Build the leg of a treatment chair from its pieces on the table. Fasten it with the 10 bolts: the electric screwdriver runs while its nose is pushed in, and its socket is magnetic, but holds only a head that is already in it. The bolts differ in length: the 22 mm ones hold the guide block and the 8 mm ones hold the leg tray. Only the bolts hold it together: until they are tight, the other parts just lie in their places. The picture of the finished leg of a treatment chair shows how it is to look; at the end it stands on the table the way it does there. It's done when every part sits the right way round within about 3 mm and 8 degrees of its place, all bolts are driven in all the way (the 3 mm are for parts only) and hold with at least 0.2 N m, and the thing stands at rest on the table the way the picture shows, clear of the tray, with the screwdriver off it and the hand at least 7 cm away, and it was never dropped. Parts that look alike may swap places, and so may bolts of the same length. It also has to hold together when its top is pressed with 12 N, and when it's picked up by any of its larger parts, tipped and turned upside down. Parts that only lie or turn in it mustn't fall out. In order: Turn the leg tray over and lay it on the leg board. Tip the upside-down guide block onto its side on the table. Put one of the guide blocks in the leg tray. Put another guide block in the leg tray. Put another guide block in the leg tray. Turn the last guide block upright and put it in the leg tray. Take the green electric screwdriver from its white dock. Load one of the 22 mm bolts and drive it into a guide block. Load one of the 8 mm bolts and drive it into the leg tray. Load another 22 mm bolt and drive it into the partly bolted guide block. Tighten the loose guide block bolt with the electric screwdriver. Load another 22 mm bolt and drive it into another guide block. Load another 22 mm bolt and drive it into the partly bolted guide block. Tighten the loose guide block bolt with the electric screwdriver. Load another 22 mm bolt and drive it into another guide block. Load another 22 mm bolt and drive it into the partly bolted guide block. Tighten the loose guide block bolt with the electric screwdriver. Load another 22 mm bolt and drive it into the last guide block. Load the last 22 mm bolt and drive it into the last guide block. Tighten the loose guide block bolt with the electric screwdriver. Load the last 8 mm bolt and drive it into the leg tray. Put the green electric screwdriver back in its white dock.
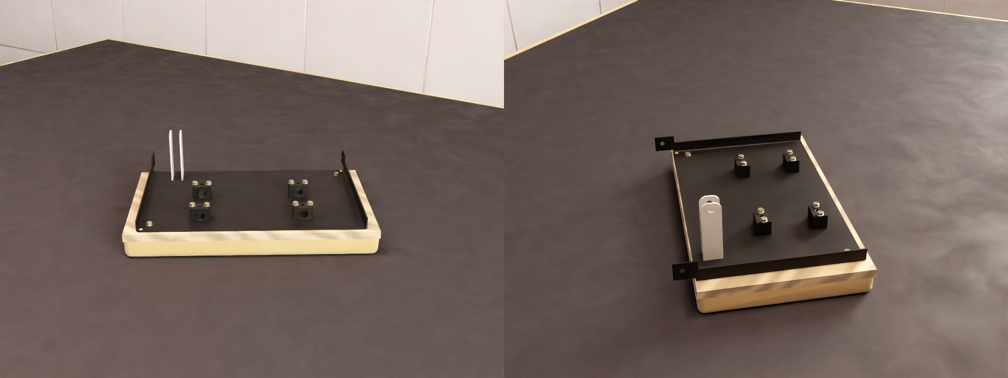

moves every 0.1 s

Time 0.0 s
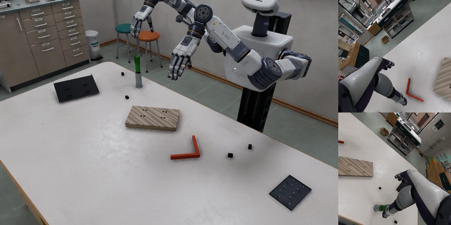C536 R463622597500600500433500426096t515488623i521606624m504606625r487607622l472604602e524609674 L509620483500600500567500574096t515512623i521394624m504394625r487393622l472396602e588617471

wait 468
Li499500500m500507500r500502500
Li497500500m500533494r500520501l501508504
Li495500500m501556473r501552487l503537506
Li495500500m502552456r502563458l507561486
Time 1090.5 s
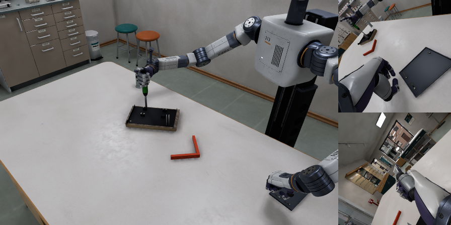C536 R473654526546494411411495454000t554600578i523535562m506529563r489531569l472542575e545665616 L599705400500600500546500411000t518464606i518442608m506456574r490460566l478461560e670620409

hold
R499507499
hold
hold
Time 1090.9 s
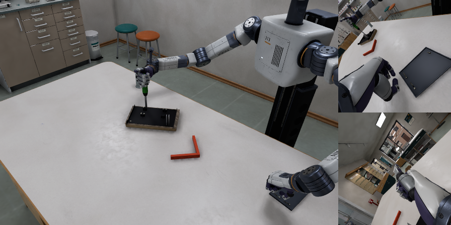C536 R473654526546494411411495454000t554600578i523535562m506529563r489531569l472542575e545665616 L599705400500600500546500411000t518464606i518442608m506456574r490460566l478461560e670620409

R500507500
hold
Rm500503496r499502496l500500499
hold
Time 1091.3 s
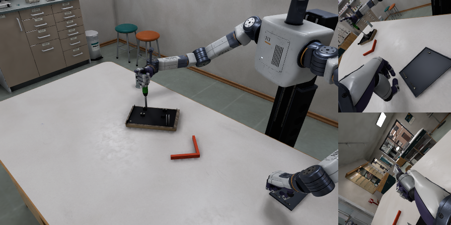C536 R473654526546494412411495454000t554600578i523534562m506529563r489531569l472541575e545665616 L599705400500600500546500411000t518464606i518442608m506456574r490460566l478461560e670620409

hold
Rr500501496
hold
hold
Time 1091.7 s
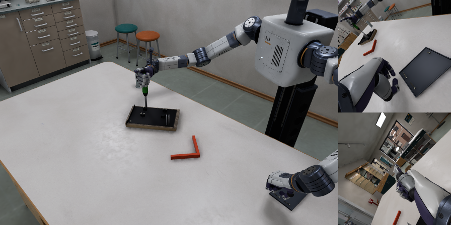C536 R473654526546494411411495454000t554600578i523534562m506529563r489531569l472541575e545665616 L599705400500600500546500411000t518464606i518442608m506456574r490460566l478461560e670620409

hold
hold
hold
hold
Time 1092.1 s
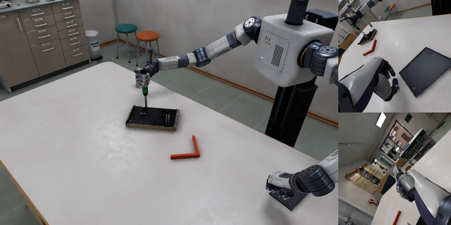C536 R473654526546494411411495454000t554600578i523534562m506529563r489531569l472541575e545665616 L599705400500600500546500411000t518464606i518442608m506456574r490460566l478461560e670620409

hold
hold
hold
hold
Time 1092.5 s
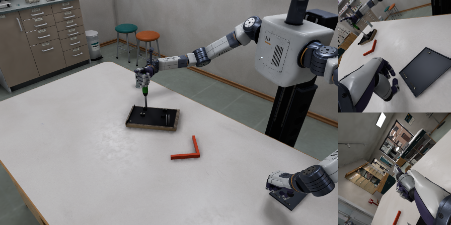C536 R473654526546494411411495454000t554600578i523534562m506529563r489531569l472541575e545665616 L599705400500600500546500411000t518464606i518442608m506456574r490460566l478461560e670620409

hold
hold
hold
hold
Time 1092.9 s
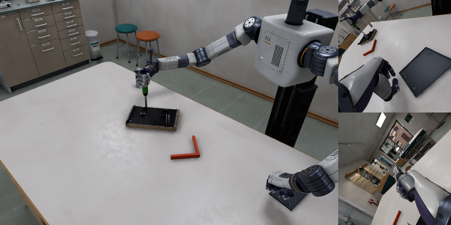C536 R473654526546494411411495454000t554600578i523534562m506529563r489531569l472541575e545665616 L599705400500600500546500411000t518464606i518442608m506456574r490460566l478461560e670620409

R499504500
R500500500500500499500
R500496500501500500500
R500495500
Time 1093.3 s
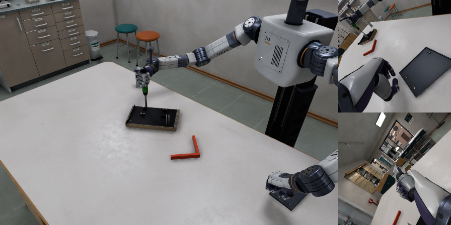C536 R473653526546496411411496454000t554600578i523534561m506529563r489531569l472541575e545665617 L598705400500600500546500411000t518464606i518442608m506456574r490460566l478461560e670620409

R499494500
R500492500
R499491501
R498493501
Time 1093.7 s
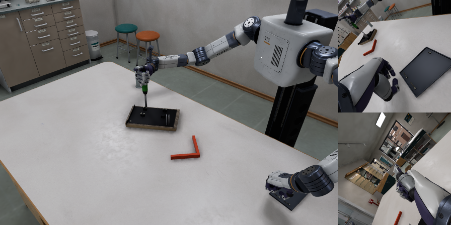C536 R473652526546494411411496454000t554600578i523534561m506529563r489530569l472541575e545664617 L598705400500600500546500411000t518464606i518442608m506456574r490460566l478461560e670620409

R494495501
R492497500
R492499501
R494500501
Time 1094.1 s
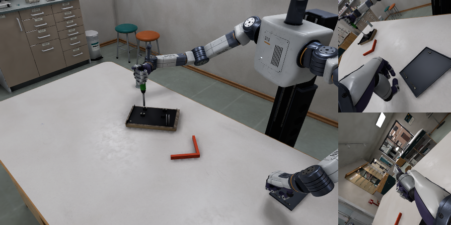C536 R470650526546494411411496454000t554600578i523534561m506529563r489530569l472541575e543663615 L598705400500600500546500411000t518464606i518442608m506456574r490460566l478461560e670620409

R496500501
hold
hold
hold
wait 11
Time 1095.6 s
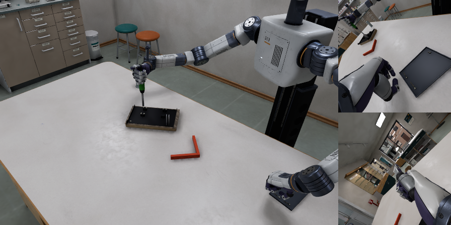C536 R469650526546495411411496454000t554600578i523534561m506529563r489530569l472541575e543662614 L598705400500600500546500411000t518464606i518442608m506456574r490460566l478461560e670620409

R500500500i499502501m500502501r500502500
R501502500
R501504500i500501499m500502498r500501497
R501505500500500500500m500503494r500501494
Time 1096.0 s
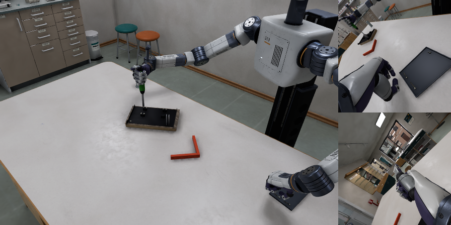C536 R469652526546494411411496454000t554600578i523535562m505529564r489531570l472541575e543663614 L598705400500600500546500411000t518464606i518442608m506456574r490460566l478461560e670620409

R500504500
R501503500i499501499
R501503499
R501503500
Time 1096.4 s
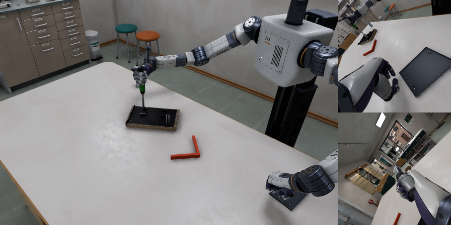C536 R470652526546495411411495454000t554600578i523534562m506529563r489531569l472541575e543663614 L598705400500600500546500411000t518464606i518442608m506456574r490460566l478461560e670620409

R500503501500500499500
hold
R499502502
R498502501
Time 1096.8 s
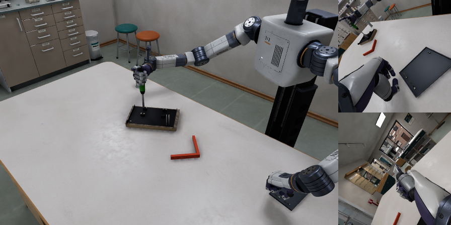C536 R470652527546495411411496454000t554600578i523534562m506529563r489531569l472541575e543663614 L598705400500600500546500411000t518464606i518442608m506456574r490460566l478461560e670620409

R498502500
R499503498
hold
hold
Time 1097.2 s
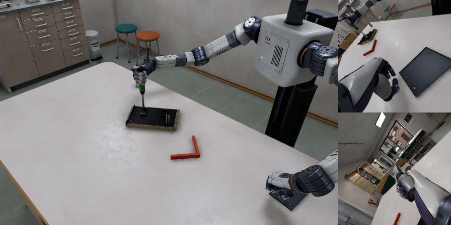C536 R469652526546495411411496454000t554600578i523534562m506529563r489531569l472541575e543663614 L598705400500600500546500411000t518464606i518442608m506456574r490460566l478461560e670620409

R500502500
R500503500
R500505501499500499500
R500507501
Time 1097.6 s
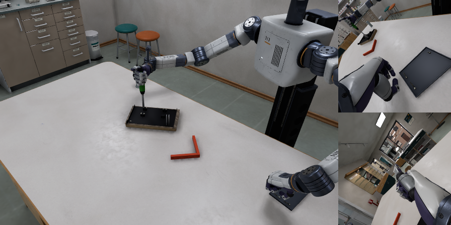C536 R469652527546494411411496454000t554600578i523534562m506529563r489531569l472541575e543663614 L598705400500600500546500411000t518464606i518442608m506456574r490460566l478461560e670620409

R500507500
R499508500
R499507500
R499507500
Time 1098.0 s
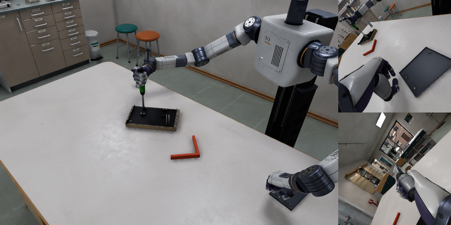C536 R469653527546494412411495454000t554600578i523534562m506529563r489531569l472541575e543664613 L598705400500600500546500411000t518464606i518442608m506456574r490460566l478461560e670620409

R499506500499500498500
R499506500
hold
hold
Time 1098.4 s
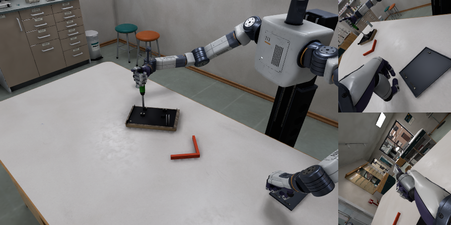C536 R469654527546494412411496454000t554600578i523534562m506529563r489531569l472541575e543664613 L598705400500600500546500411000t518464606i518442608m506456574r490460566l478461560e670620409

R500505500
hold
hold
hold
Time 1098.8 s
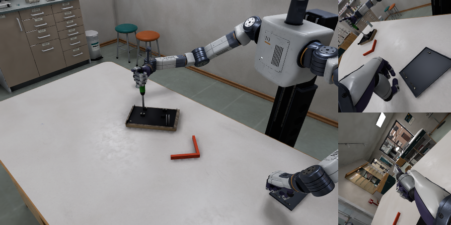C536 R470654526546494412411495454000t554600578i523534562m506529563r489531569l472541575e543664613 L598705400500600500546500411000t518464606i518442608m506456574r490460566l478461560e670620409

R498505500
hold
R499505500
R500505500
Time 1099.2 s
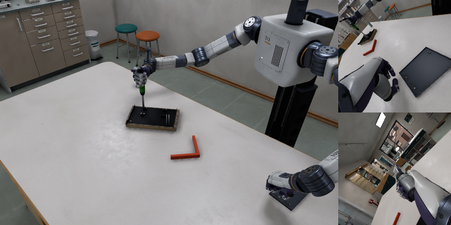C536 R469654526546494412411496454000t554600578i523534562m506529563r489531569l472541575e543664613 L598705400500600500546500411000t518464606i518442608m506456574r490460566l478461560e670620409

hold
hold
hold
hold
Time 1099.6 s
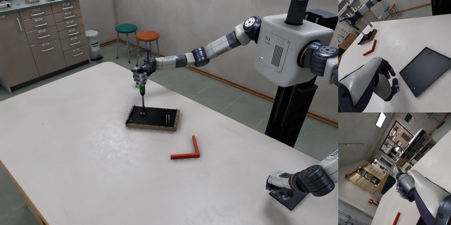C536 R469654526546494412411496454000t554600578i523534562m506529563r489531569l472541575e543664613 L598705400500600500546500411000t518464606i518442608m506456574r490460566l478461560e670620409

hold
hold
R500506500
R500507500
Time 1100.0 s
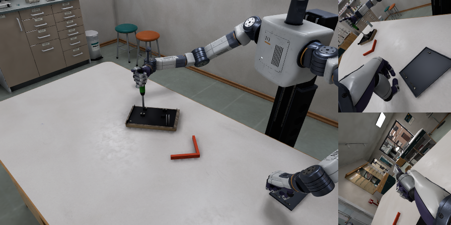C536 R470654526546494412411496454000t554600578i523534562m506529563r489531569l472541575e543664613 L598705400500600500546500411000t518464606i518442608m506456574r490460566l478461560e670620409

R499508500
R499509500
hold
Rr500501496l500500498
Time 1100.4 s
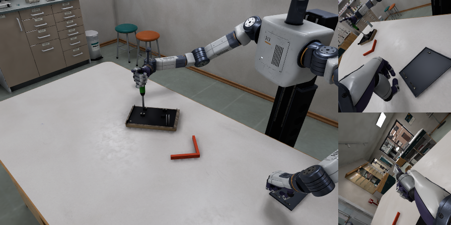C536 R470654526547494412412495454000t554600578i523534562m506529563r489530568l472541575e543664613 L599705400500600500546500411000t518464606i518442608m506456574r490460566l478461560e670620409

hold
hold
hold
hold
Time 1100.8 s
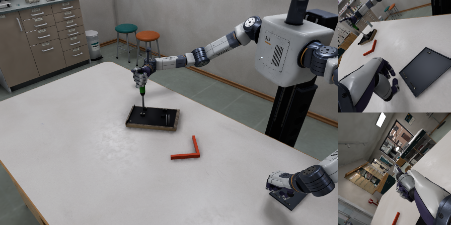C536 R470654526546495412411495454000t554600578i523534562m506529563r489530569l472541575e543664613 L599705400500600500546500411000t518464606i518442608m506456574r490460566l478461560e670620409

hold
hold
hold
hold
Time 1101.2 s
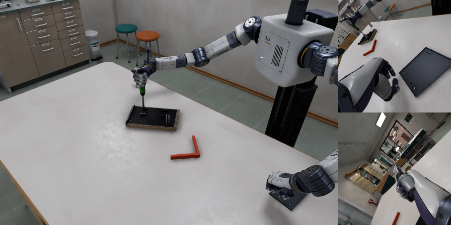C536 R470654526546495412411495454000t554600578i523534562m506529563r489530568l472541575e543664613 L599705400500600500546500411000t518464606i518442608m506456574r490460566l478461560e670620409

hold
hold
hold
hold
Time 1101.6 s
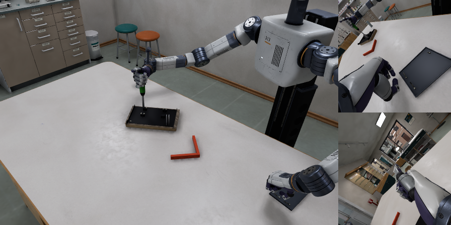C536 R470654526546495412411495454000t554600578i523534562m506529563r489530568l472541575e543664613 L599705400500600500546500411000t518464606i518442608m506456574r490460566l478461560e670620409

hold
hold
hold
hold
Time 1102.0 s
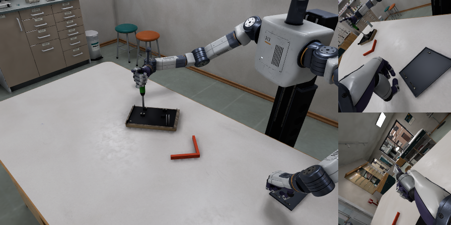C536 R470654526546495412411495454000t554600578i523534562m506529563r489530568l472541575e543664613 L599705400500600500546500411000t518464606i518442608m506456574r490460566l478461560e670620409

hold
R499503500
R499498500500500499500
R499496501
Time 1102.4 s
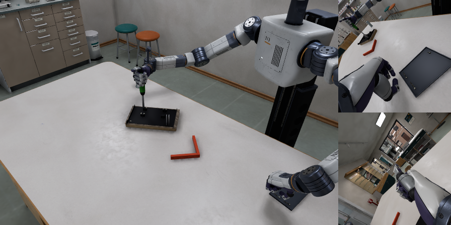C536 R470654526546495412411495454000t554600578i523534562m506529563r489530569l472541575e543664613 L598705400500600500546500411000t518464606i518442608m506456574r490460566l478461560e670620409

R499495501e499497505
R500494501
R500491500
R501484500
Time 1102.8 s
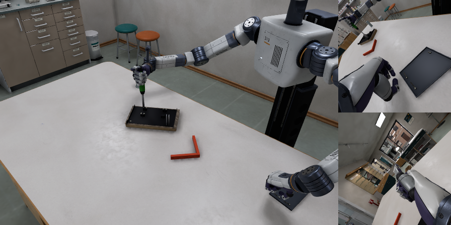C536 R469651526546494412411496454000t554600578i522534562m505529563r489530568l472541574e543663615 L598705400500600500546500411000t518464606i518442608m506456574r490460566l478461560e670620409

R501480500
R500484500
hold
hold
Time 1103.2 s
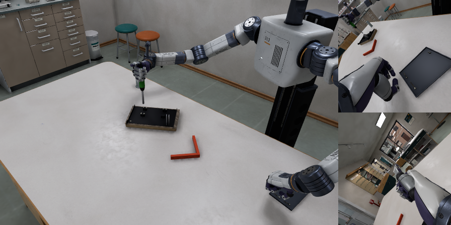C536 R469647526546494412411496454000t554600578i522534562m505529563r489530568l472541574e542661616 L598705400500600500546500411000t518464606i518442608m506456574r490460566l478461560e670620409

hold
hold
R501499500
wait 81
Lt500495500i501505500
L501504501
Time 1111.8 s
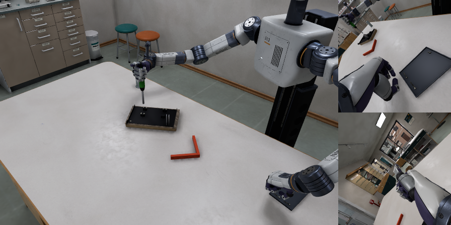C536 R469647526546494412411496454000t554600578i522534562m505529563r489530568l472541574e542661616 L598705400500600500546500411000t518462606i519444608m506456574r490460566l478461560e670620409

L503508501
L504514502500500501500t500497500i500504500
L505517502t500497500
L505517502t500499500i500501500
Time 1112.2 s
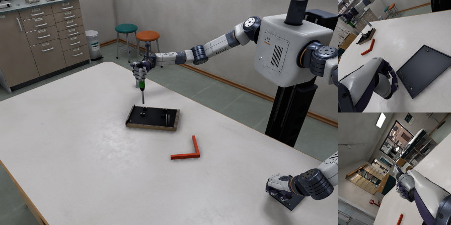C536 R469647526546494412411496454000t554600578i522534562m505529563r489530568l472541574e542661616 L600710401500600500546500411000t518459607i519447608m507456574r490460566l478461560e670621409

L503514502t500498498i500503498m500500499r500500499l501500499
L501510501t500497498i501504498m500500497r500500497l501500497
L501508501
L501506500m500500497r500500497
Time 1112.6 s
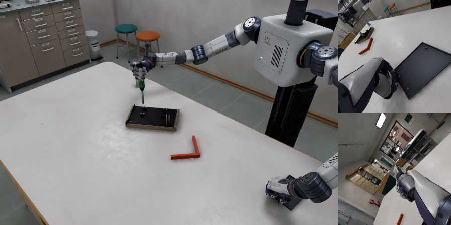C536 R469647526546494412411496454000t554600578i522534562m505529563r489530568l472541574e542661616 L600714401500600500546500411000t517459606i519448608m507456572r490460563l479461557e669623409

L501504500m500500497r500500497l500500498
Lm500500497l500500498
Lm500500497r500499498l500500498
Lm500500497r499499498l500499498
hold
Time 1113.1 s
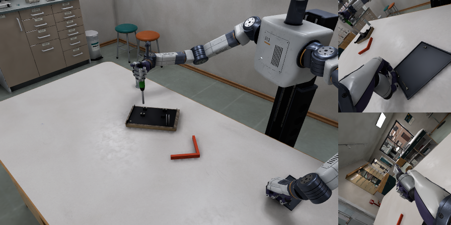C536 R469647526546494412411496454000t554600578i522534562m505529563r489530568l472541574e542661616 L600715401500600500546500411000t517459606i519448608m507456568r490459560l479460555e668623409

Lr499499499
L500500500
hold
L500501500
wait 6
L501499500
hold
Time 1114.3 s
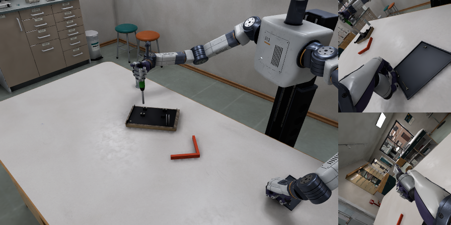C536 R469647526546494412411496454000t554600578i522534562m505529563r489530568l472541574e542661616 L600715401500600500546500411000t517459606i519448608m507456566r490458559l478459554e668623409

L502499500
L503500501
L504500502
L505501502
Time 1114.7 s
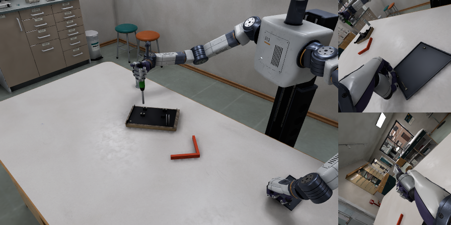C536 R469647526546494412411496454000t554600578i522534562m505529563r489530568l472541574e542661616 L601715401500600500546500411000t517459606i519448608m507456566r490458559l478459554e669623409

L505502502
L504503502
L504503502
L504502502
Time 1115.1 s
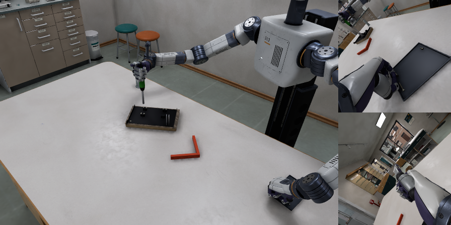C536 R469647526546494412411496454000t554600578i522534562m505529563r489530568l472541574e542661616 L603716402500600500546500411000t517459606i519448608m507456566r490458559l478459554e670623409

L504501502
L504500502
L504500502
L504500502
